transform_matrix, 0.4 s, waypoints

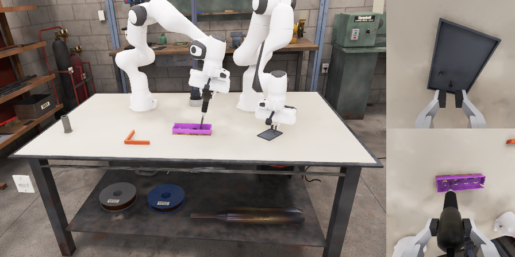R 438 115 216, -1 -21 -98, -7 -97 21, 35. L 420 456 36, 0 0 -100, -44 -90 0, 14. Camera 1770 240 674, -89 -14 -43, -13 99 -5
right matrix: 0.998 -0.070 -0.005 0.438 -0.070 -0.975 -0.212 0.115 0.010 0.212 -0.977 0.216; gripper: 0.035
left matrix: 0.897 -0.443 -0.002 0.420 -0.443 -0.897 0.003 0.456 -0.003 -0.002 -1.000 0.036; gripper: 0.014

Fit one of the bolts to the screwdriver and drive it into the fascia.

right matrix: 0.998 -0.070 -0.003 0.437 -0.069 -0.988 -0.139 0.101 0.007 0.139 -0.990 0.218; gripper: 0.000
left matrix: 0.897 -0.443 -0.002 0.420 -0.443 -0.897 0.003 0.456 -0.003 -0.001 -1.000 0.036
